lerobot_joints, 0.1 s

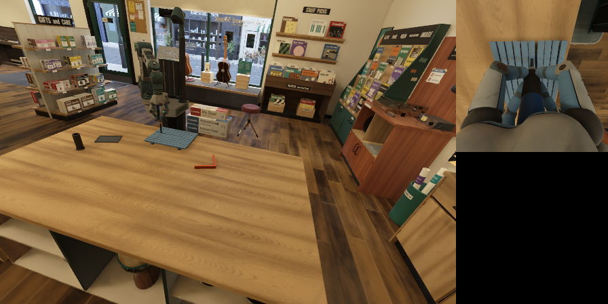R joints 0 -47 0 126 0 55 -89, 419 211 167, -1 -1 -100, -72 70 0, 25, tips 0 -23 156, 23 0 155, 0 22 156, -22 0 156. Torso joints 553. Base. Camera 1581 959 695, -84 -16 -51, -24 96 10
{"j1.pos": -0.3, "j2.pos": -47.3, "j3.pos": 0.0, "j4.pos": 125.8, "j5.pos": 0.0, "j6.pos": 55.2, "j7.pos": -88.6, "grip.pos": 16, "thumb_x.pos": 0.0, "thumb_y.pos": -22.7, "thumb_z.pos": 155.7, "index_x.pos": 22.5, "index_y.pos": 0.0, "index_z.pos": 155.3, "middle_x.pos": 0.0, "middle_y.pos": 21.6, "middle_z.pos": 156.2, "ring_x.pos": -21.5, "ring_y.pos": 0.0, "ring_z.pos": 156.1, "t1.pos": 553.3, "forward.pos": 0.0, "left.pos": 0.0, "turn_left.pos": 0.0}

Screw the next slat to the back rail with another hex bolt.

{"j1.pos": -0.4, "j2.pos": -47.2, "j3.pos": -0.4, "j4.pos": 125.4, "j5.pos": -0.1, "j6.pos": 56.2, "j7.pos": -88.4, "grip.pos": 7, "thumb_x.pos": -1.0, "thumb_y.pos": -6.5, "thumb_z.pos": 147.7, "index_x.pos": -3.5, "index_y.pos": -3.0, "index_z.pos": 140.2, "middle_x.pos": -5.0, "middle_y.pos": -2.4, "middle_z.pos": 142.2, "ring_x.pos": 6.5, "ring_y.pos": -3.0, "ring_z.pos": 139.6, "t1.pos": 553.5, "forward.pos": 0.0, "left.pos": 0.0, "turn_left.pos": 0.0}
